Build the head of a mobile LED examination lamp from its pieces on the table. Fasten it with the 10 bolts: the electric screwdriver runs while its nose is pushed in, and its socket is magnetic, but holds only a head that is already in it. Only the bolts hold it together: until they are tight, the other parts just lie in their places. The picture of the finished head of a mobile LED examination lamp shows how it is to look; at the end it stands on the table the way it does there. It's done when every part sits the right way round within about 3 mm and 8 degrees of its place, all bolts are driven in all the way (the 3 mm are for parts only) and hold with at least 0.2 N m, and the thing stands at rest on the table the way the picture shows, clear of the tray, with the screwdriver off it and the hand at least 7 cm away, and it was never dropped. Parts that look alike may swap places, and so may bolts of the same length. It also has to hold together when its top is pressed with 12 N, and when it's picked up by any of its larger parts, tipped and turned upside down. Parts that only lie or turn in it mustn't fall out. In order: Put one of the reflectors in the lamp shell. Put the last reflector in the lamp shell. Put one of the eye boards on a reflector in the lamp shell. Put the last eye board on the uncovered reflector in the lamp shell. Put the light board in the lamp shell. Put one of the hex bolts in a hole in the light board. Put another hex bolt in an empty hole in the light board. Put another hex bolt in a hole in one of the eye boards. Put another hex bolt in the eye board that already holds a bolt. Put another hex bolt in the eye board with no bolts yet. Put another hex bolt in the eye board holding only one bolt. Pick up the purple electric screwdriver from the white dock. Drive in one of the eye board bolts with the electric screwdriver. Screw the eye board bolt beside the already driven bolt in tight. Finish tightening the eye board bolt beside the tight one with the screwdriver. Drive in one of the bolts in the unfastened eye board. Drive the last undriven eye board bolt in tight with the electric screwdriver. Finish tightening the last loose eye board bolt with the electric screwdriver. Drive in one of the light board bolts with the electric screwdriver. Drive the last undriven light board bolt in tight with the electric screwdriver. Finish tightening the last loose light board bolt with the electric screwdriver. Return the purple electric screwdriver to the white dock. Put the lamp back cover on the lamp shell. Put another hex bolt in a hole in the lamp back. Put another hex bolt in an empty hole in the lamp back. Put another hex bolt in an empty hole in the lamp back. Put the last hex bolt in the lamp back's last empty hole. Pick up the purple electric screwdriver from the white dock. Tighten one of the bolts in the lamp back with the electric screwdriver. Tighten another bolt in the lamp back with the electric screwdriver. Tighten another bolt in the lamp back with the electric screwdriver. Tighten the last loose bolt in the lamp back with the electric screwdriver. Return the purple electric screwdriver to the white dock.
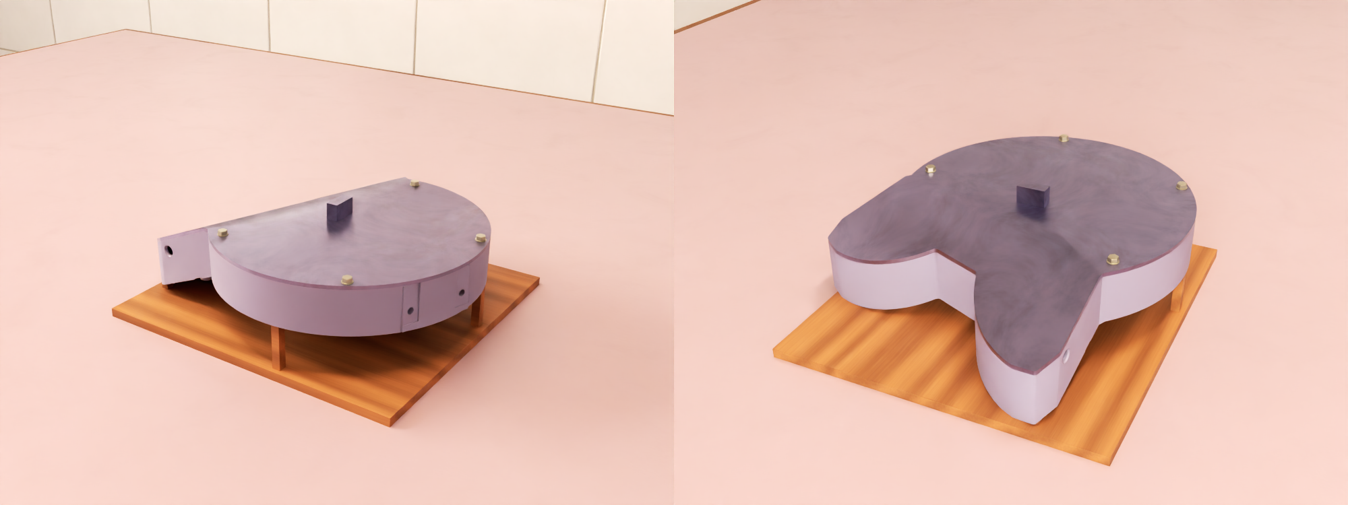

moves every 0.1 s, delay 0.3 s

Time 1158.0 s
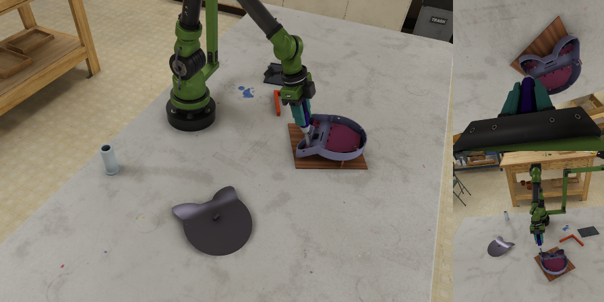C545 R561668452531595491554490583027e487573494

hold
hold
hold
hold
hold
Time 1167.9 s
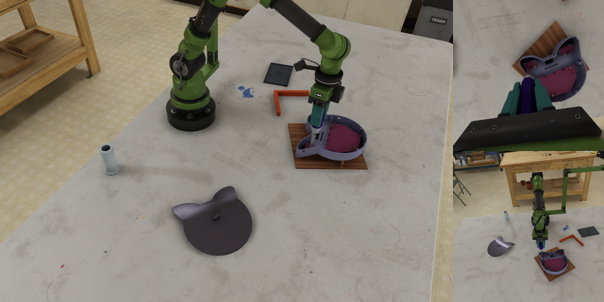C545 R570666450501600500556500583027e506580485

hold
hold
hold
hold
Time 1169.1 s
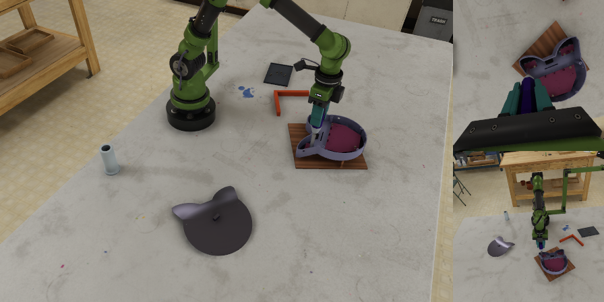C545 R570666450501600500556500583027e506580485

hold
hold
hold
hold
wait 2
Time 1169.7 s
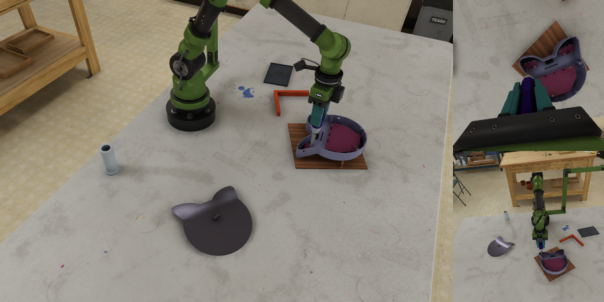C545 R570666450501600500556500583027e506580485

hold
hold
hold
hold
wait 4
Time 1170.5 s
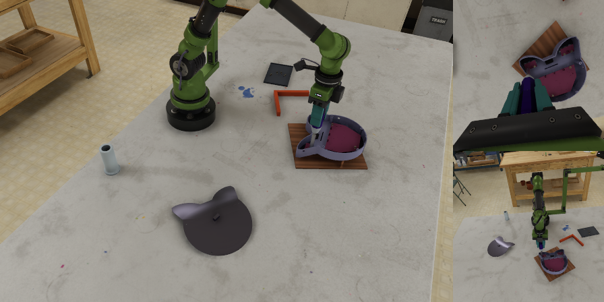C545 R570666450501600500556500583027e506580485

hold
hold
hold
hold
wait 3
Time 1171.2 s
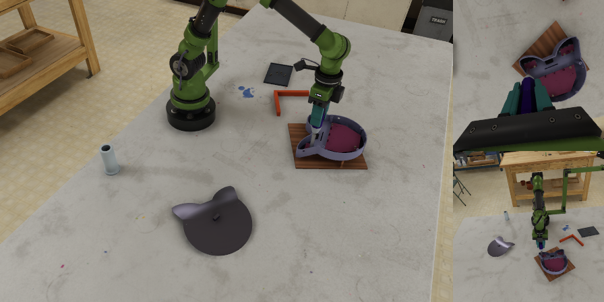C545 R570666450501600500556500583027e506580485

hold
hold
hold
hold
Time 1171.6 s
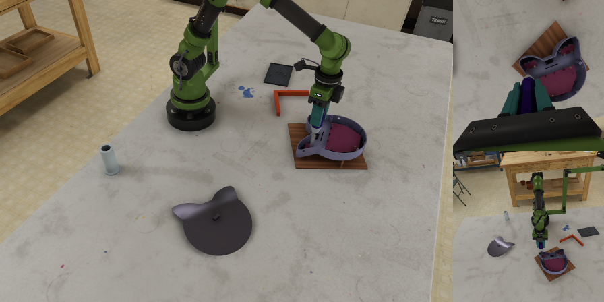C545 R570666450501600500556500583027e506580485

hold
hold
hold
hold
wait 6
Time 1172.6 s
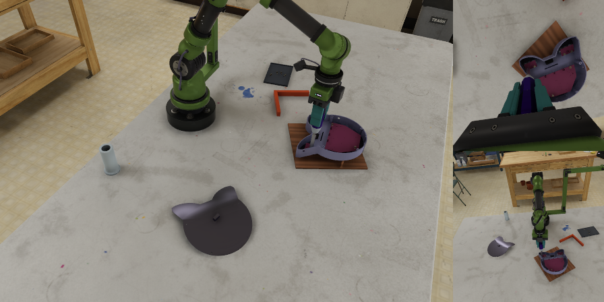C545 R570666450501600500556500583027e506580485

hold
hold
hold
hold
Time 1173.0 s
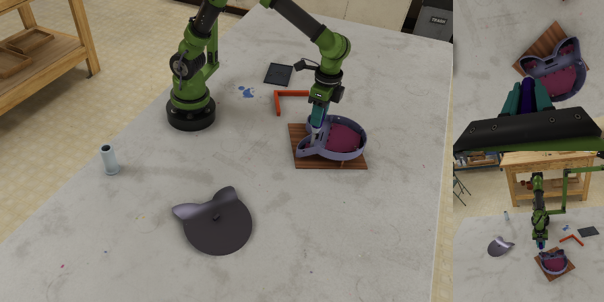C545 R570666450501600500556500583027e506580485

hold
hold
hold
hold
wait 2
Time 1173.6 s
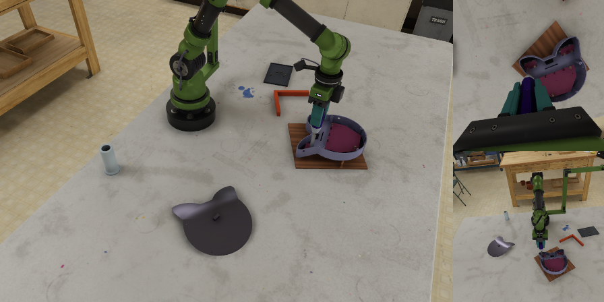C545 R570666450501600500556500583027e506580485

hold
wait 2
R500502500
R501504500
R501505500
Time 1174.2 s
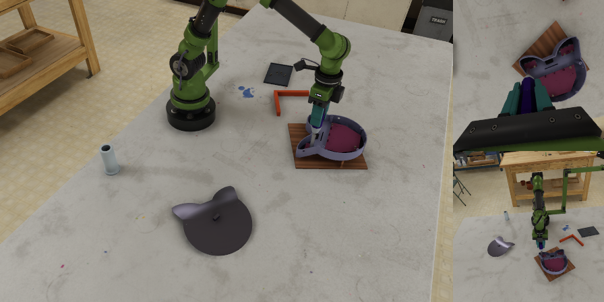C545 R570666450501600500556500583027e506580485

hold
R500504500
hold
hold
R500504500
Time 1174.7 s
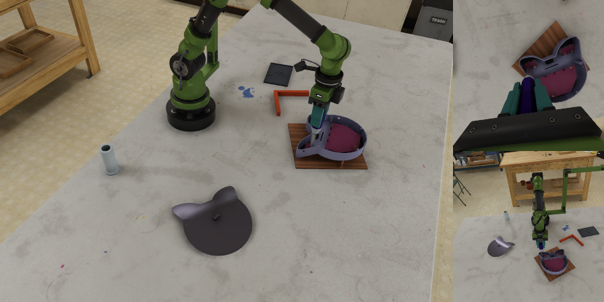C545 R570667450501600500556500583027e506580485

hold
R500504501
hold
R500504500
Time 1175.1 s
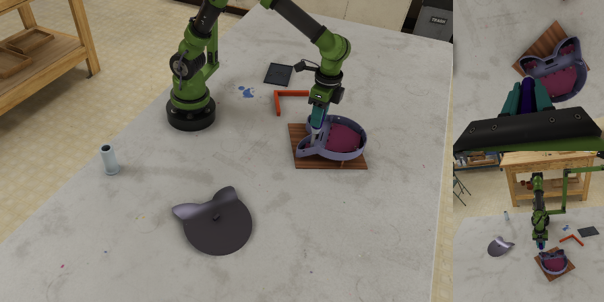C545 R570667450501600500556500583027e506580485

hold
R500505500
hold
hold
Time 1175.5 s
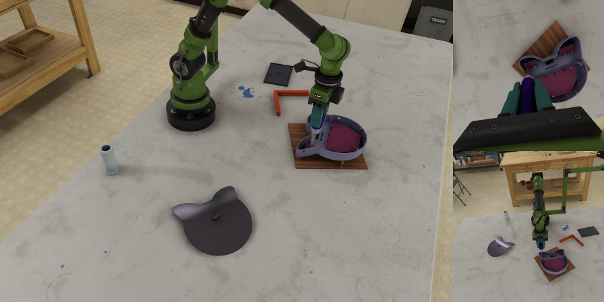C545 R570667450501600499556500583027e506580485

hold
R500505500
hold
hold
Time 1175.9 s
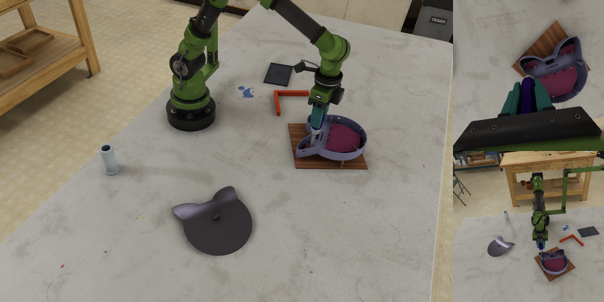C545 R570667450501600500556500583027e507580485

hold
hold
hold
hold
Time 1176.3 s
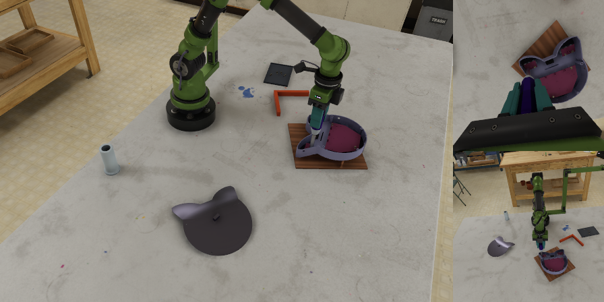C545 R570668450501600500556500583027e507580485

hold
hold
hold
hold
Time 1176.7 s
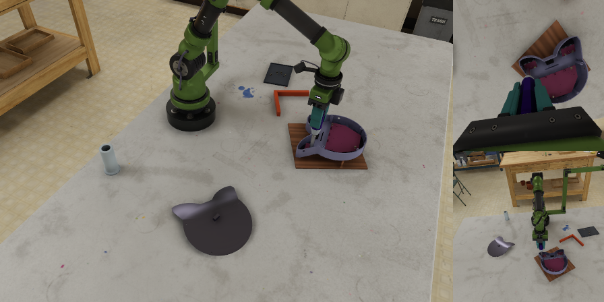C545 R570668450501600500556500583027e507580485

hold
hold
hold
hold
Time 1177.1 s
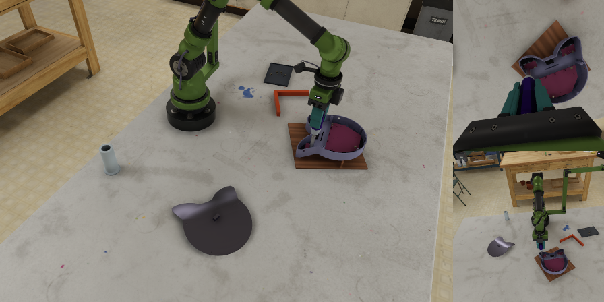C545 R570668450501600500556500583027e507580485

hold
hold
hold
hold
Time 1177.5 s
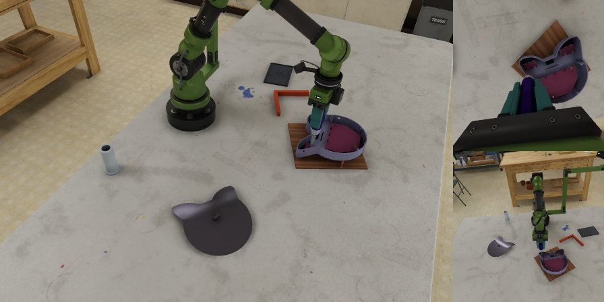C545 R570668450501600500556500583027e507580485

hold
hold
hold
hold
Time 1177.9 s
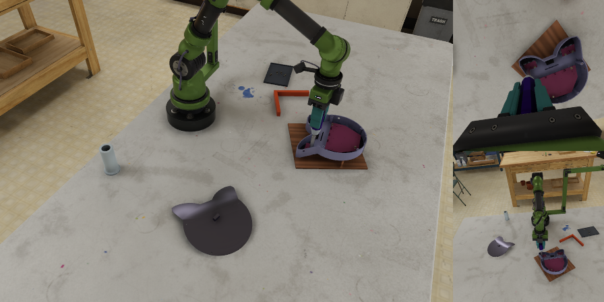C545 R570668450501600500556500583027e507580485

hold
hold
hold
hold
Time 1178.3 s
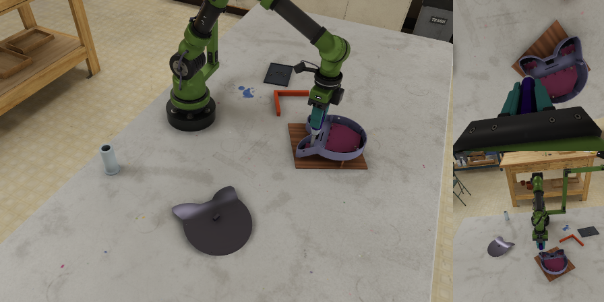C545 R570668450501600500556500583027e507580485

hold
hold
hold
hold
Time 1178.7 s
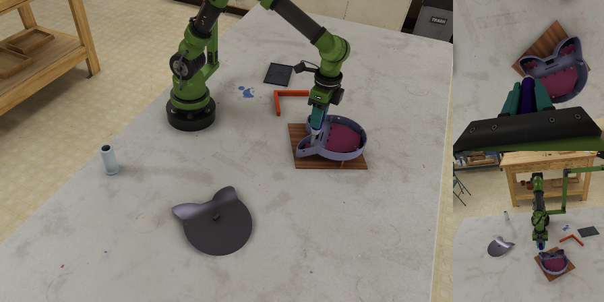C545 R570668450501600500556500583027e507580485

hold
hold
hold
hold
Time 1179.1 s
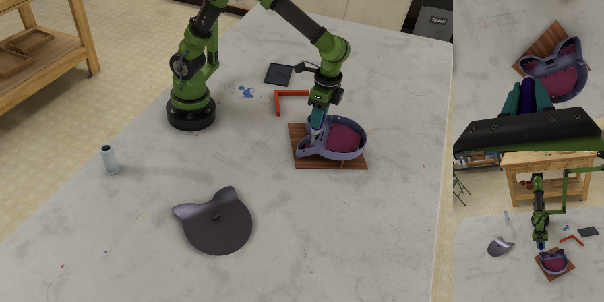C545 R570668450501600500556500583027e507580485

hold
hold
hold
hold
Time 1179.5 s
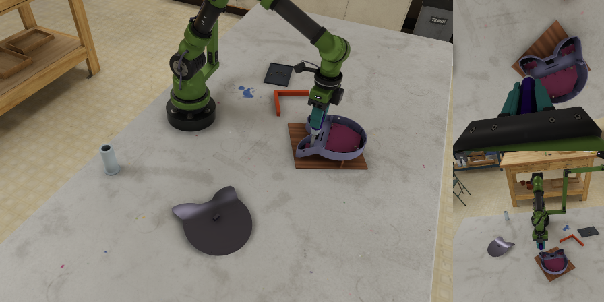C545 R570668450501600500556500583027e507580485

hold
hold
hold
hold
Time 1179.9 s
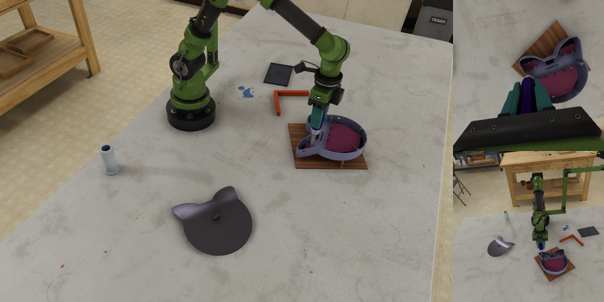C545 R570668450501600500556500583027e507580485

hold
hold
hold
hold
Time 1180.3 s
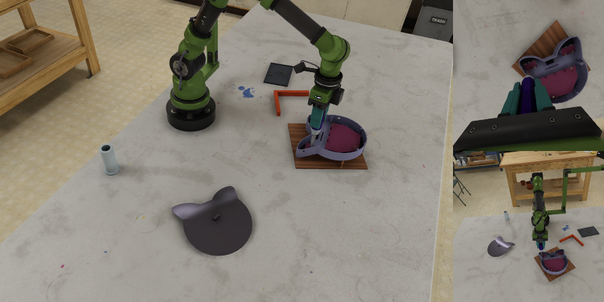C545 R570668450501600500556500583027e507580485

hold
hold
hold
hold
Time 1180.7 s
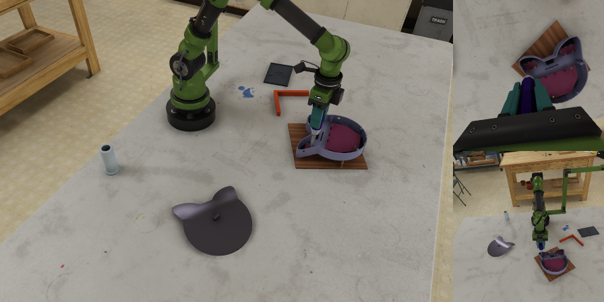C545 R570668450501600500556500583027e507580485

hold
hold
hold
hold
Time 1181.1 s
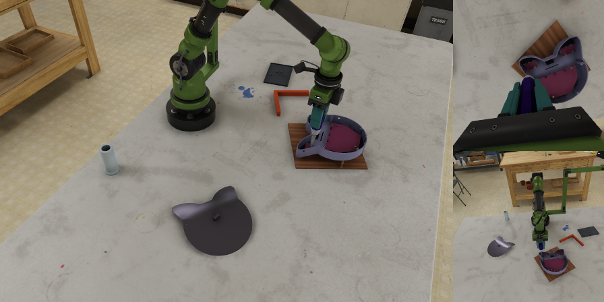C545 R570668450501600500556500583027e507580485

hold
hold
hold
hold
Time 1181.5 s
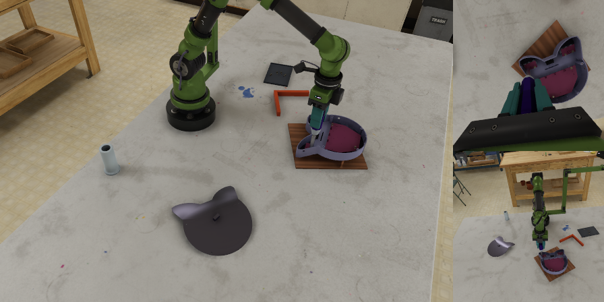C545 R570668450501600500556500583027e507580485

hold
hold
hold
hold
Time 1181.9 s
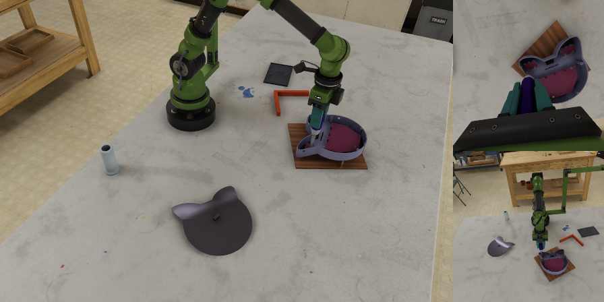C545 R570668450501600500556500583027e507580485

hold
hold
hold
hold
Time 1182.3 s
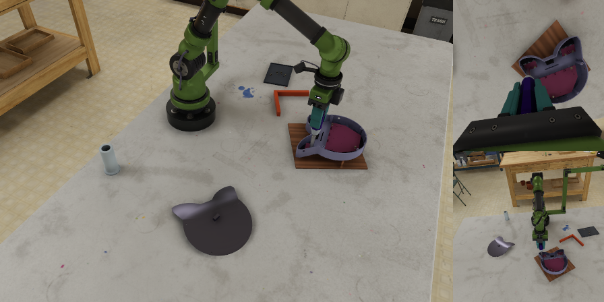C545 R570668450501600500556500583027e507580485

hold
hold
hold
hold
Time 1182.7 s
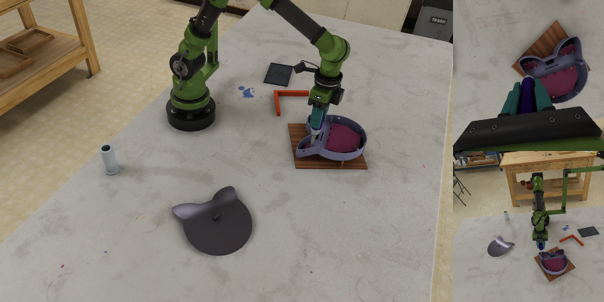C545 R570668450501600500556500583027e507580485

hold
hold
hold
hold
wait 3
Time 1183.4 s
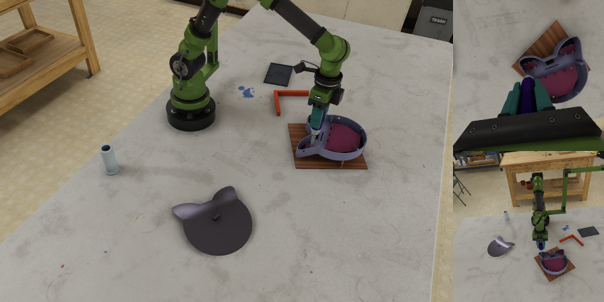C545 R570668450501600500556500583027e507580485

hold
hold
R501503500500500501500
R504501500500500504500
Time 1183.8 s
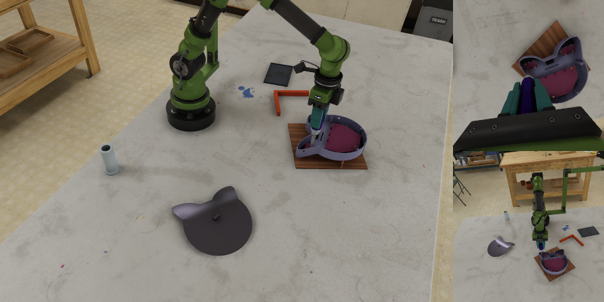C545 R570668450501600500556500583027e507580485

R508500500500500508500
R511502501499500512500
R514503501500500514500
R515504500500500515500
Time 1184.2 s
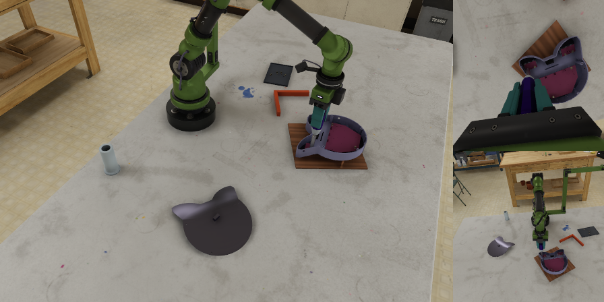C545 R571667450498600500556502583027e508581484

R515505500500500515500
R515505500499500515500
R514505500499500513500
R509502500500500507500
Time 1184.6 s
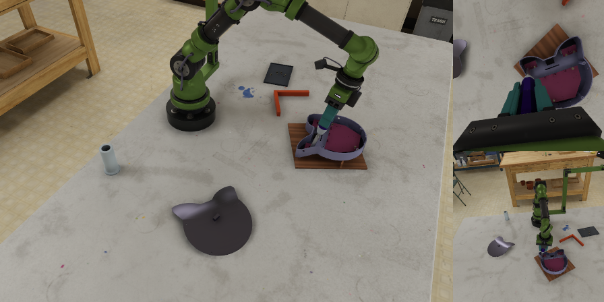C545 R576668450476597499554514583027e522591482

R505497500500501502500
R504492500
R505487500500500499500
R506480501500499497500
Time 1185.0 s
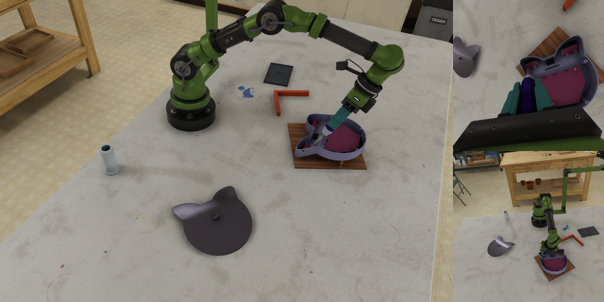C545 R582669450457590499550524583027e535605481

R504476502500499494500
R496480503500499489500
R488486504501498485500
R485489505501498484500
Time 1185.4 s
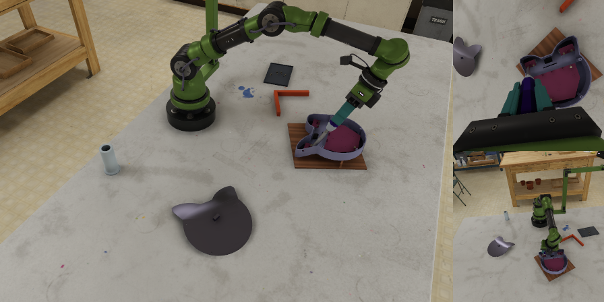C545 R584664450460591499551523583027e536605481

R484491506501498483500
R483493505501498483500
R485497504501498485500
R491505502501499491500
